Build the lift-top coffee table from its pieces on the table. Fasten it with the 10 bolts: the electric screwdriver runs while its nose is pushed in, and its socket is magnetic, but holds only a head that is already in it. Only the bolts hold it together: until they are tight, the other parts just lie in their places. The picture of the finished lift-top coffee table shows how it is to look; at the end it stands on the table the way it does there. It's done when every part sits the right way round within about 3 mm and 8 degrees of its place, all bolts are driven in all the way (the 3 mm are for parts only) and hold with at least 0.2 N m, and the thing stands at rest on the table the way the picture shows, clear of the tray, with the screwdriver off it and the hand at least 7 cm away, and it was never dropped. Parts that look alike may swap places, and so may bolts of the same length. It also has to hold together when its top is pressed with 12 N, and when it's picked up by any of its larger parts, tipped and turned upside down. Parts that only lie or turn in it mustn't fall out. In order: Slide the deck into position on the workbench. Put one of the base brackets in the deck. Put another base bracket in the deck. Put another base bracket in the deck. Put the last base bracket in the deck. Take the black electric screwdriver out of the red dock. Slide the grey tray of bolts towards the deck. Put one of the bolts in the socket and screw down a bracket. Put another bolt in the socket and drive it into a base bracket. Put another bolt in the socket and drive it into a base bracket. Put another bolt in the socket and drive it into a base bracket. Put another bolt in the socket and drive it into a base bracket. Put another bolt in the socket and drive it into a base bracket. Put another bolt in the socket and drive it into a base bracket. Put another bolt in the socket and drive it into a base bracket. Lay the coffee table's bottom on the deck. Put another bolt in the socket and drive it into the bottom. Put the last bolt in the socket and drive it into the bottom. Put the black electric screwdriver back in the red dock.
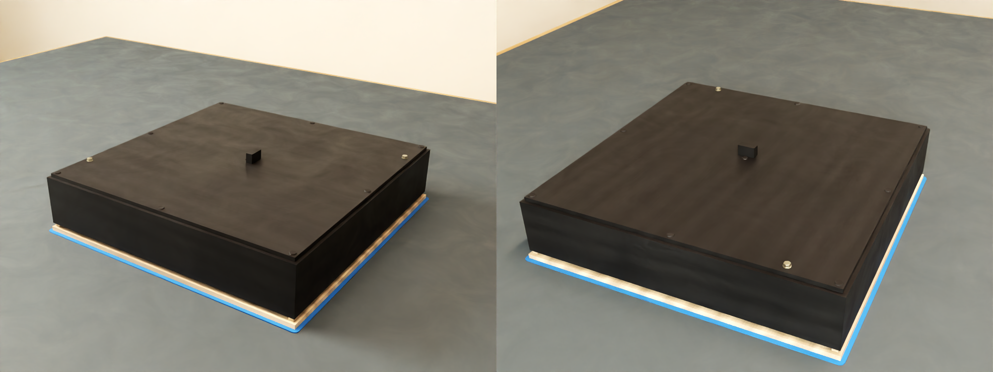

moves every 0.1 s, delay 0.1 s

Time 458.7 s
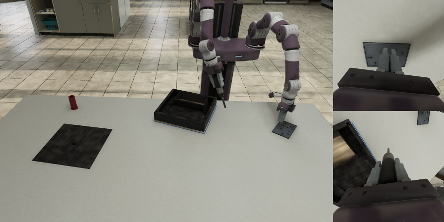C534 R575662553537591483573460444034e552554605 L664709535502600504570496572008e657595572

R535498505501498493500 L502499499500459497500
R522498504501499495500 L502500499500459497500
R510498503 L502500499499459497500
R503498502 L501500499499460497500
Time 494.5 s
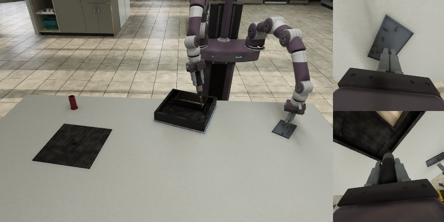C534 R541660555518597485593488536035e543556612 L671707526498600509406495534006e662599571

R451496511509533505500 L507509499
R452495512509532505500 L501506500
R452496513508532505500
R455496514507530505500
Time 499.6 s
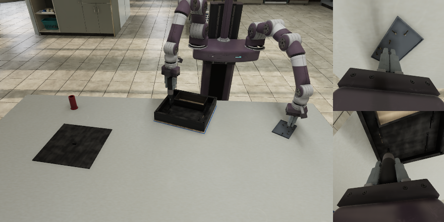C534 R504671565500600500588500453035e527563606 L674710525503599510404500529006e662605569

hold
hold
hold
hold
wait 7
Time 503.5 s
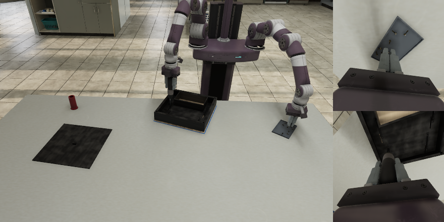C534 R505672565500600500588500453035e527563606 L674710525503599510404500529006e662605569

R502511502 L500507500
R502508502 L500511500
R501504502 L500513499500501500500
R500501502 L500513500
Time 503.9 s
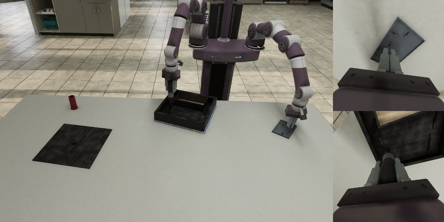C534 R505677565500600500588500453035e526566604 L674714525503599510404500529006e662610569

R500500501 L500510500
R500500501 L500507500
L500505501
R501499501 L501504501
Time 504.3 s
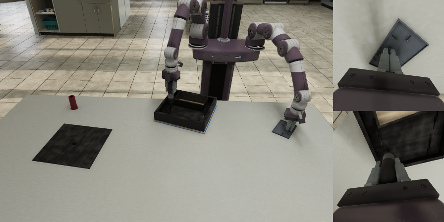C534 R505678565500600500588500453035e526566604 L674718524503599510405500530006e662613569

R501499501 L501503502
L500501501
hold
hold
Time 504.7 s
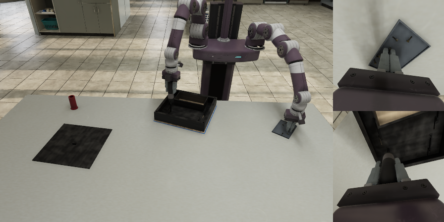C534 R505678565500600500588500453035e526567604 L674719524503599510405500530006e662614569

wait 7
R500499501
R500500501
R500501501
R500501501
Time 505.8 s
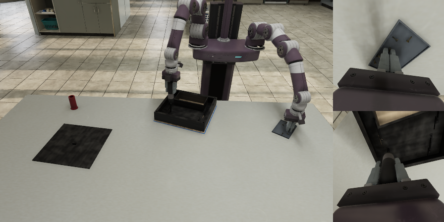C534 R505679565500600500588500453035e526567604 L674719524503599510405500530006e662614569

hold
R501501501
hold
R500501501
hold
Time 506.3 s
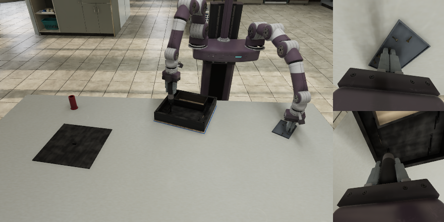C534 R505679565500600500588500453035e526567603 L674719524503599510405500530006e662614569

hold
hold
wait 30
L500500501500500500494
hold
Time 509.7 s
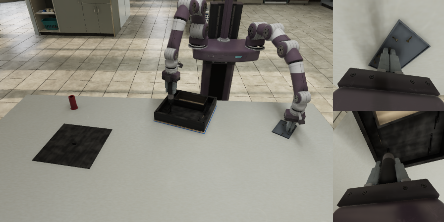C534 R505679565500600500588500453035e526567603 L674719524503599510405500530006e662614569

R501502501
hold
R500502501 L500499501
R500502501 L500498501
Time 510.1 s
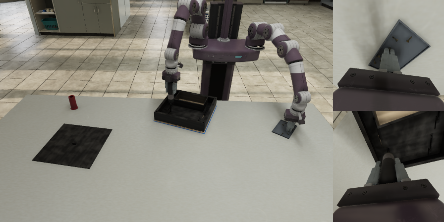C534 R505679565499600500588500453035e526567603 L674719524503599510405500530002e662614569

R500503501 L500496501
L500492501
R500502501500500500500 L500487501
R500502501 L500482501
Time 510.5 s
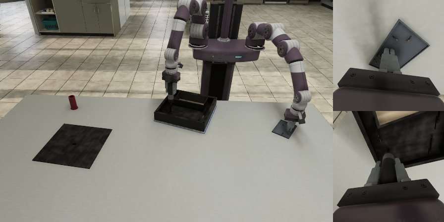C534 R505680565500600500588500453035e525568603 L674717524503599510405500530002e662612569

L499479501
R500503502 L499480501
L500483501
L500489501
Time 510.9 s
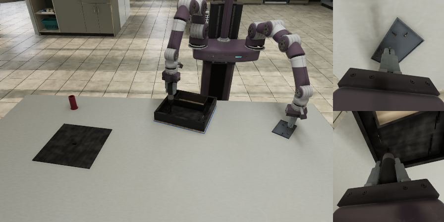C534 R505680565500600500588500453035e525568603 L674710524503599510405500530002e662606569

L500495501
hold
R500503501
hold
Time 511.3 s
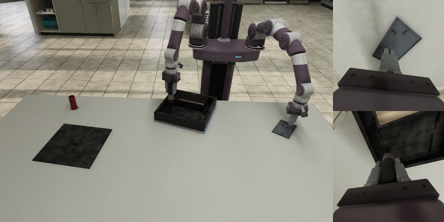C534 R505680565500600500588500453035e525568603 L674708524503599510405500530002e662604570

hold
hold
hold
hold
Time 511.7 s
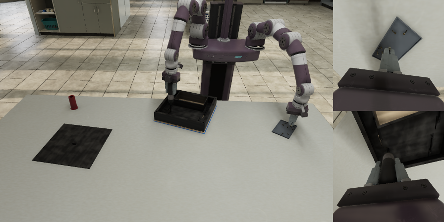C534 R505680565500600500588500453035e525568603 L674708524503599510405500530002e662604570

R500503502
hold
hold
hold
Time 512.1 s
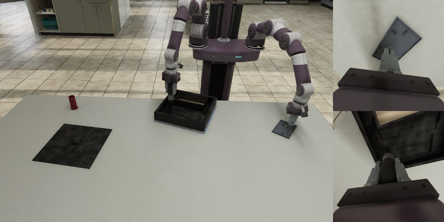C534 R505680565500600500588500453035e525568603 L674708524503599510405500530002e662604570

R500503501
hold
hold
hold
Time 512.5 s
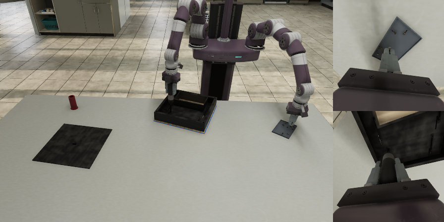C534 R505681565500600500588500453035e525568603 L674708524503599510405500530002e662604570

R500503502
hold
hold
hold
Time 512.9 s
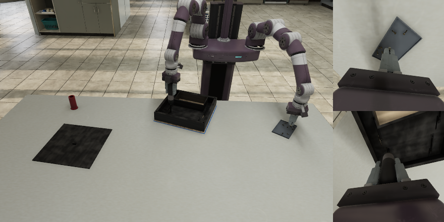C534 R505681565500600500588500453035e525568603 L674708524503599510405500530002e662604569

hold
hold
hold
hold
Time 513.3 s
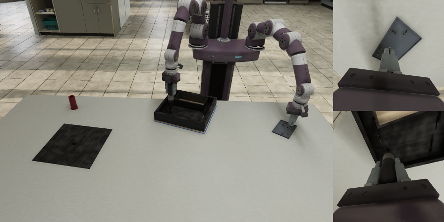C534 R505681565500600500589500454035e525568603 L674708524503599510405500530002e662604570

hold
hold
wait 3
R500500502
R500497501
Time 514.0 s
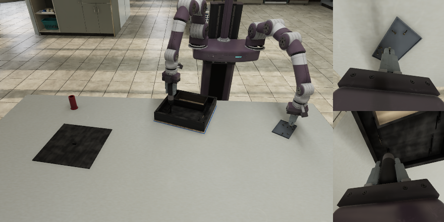C534 R505681565500600500588500453035e525568603 L674708524503599510405500530002e662604570

R500493501
R500489502
R500479502
R501472501
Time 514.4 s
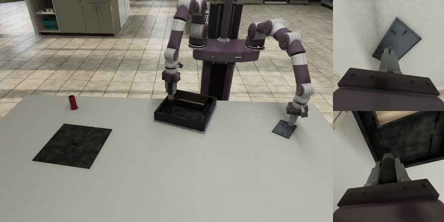C534 R505679565500600500588500453035e526567604 L674708524503599510405500530002e662604570

R501465501
R501461500
R500466501
R500474500
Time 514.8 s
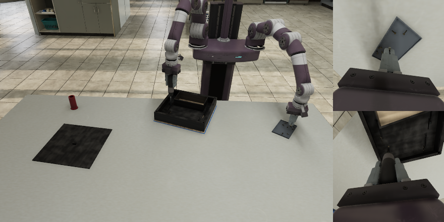C534 R505666565500600500588500453035e529559609 L674708524503599510405500530002e662604570

R500486501
hold
hold
hold
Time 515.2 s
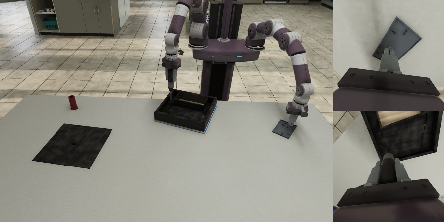C534 R505659565500600500588500453035e530556611 L674708524503599510405500530002e662604570

R500498501
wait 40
R503498500 L498500502500501501500
R509499498499501499500 L492501503499504503500
R519500495497502498500 L482502505497510507500
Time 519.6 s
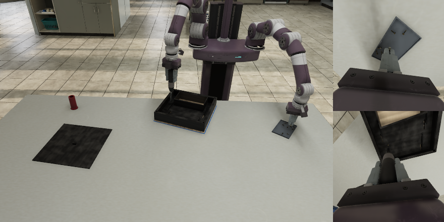C534 R506660565500600500588500453034e530556611 L673708525502599510405499531002e662604570

R531502492495503496500 L469504509494518513500
R542502489494503494500 L458504513491524517500
R550503488494504493500 L451503515489527519500
R553502488494503492500 L448501517487529520500
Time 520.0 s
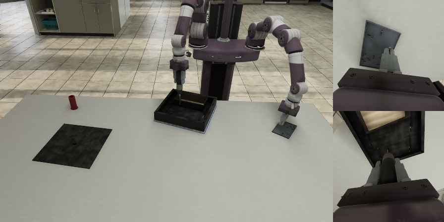C534 R520661561506600493586492449035e534556611 L659710528486599502418487556002e660600571

R555502489494503490500 L446498518484530521500e494498514
R556502490495502489500 L447494518481530520500
R558500492496502489500 L448491520480530519500
R558497494497501489500 L451487520479529518500
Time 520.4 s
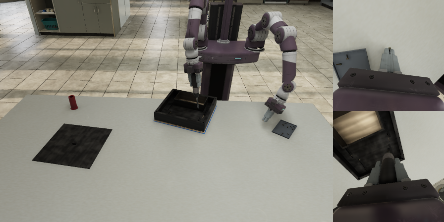C534 R542663555518597486582477447035e542557611 L637709536459591492453487587002e657598576

R558499496498501488500 L453487521479527517500
R560498498499501488500 L458487520479525516500
R560497500500500488500 L465490519482520513500
R559496502500500488500 L474495515486514510500
